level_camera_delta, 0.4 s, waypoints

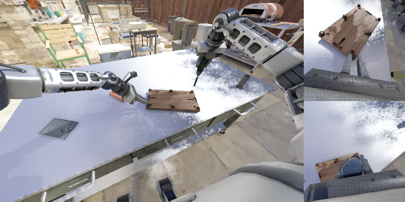R 272 250 530, 4 95 32, 99 0 -11, 34. L -45 389 393, 65 74 18, 34 -7 -94, 17. Base. Head -18 45. Camera 469, 0 71 71, 100 0 0

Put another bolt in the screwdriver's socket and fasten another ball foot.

R500499500500500500490 L355488451481482527503 B500500500
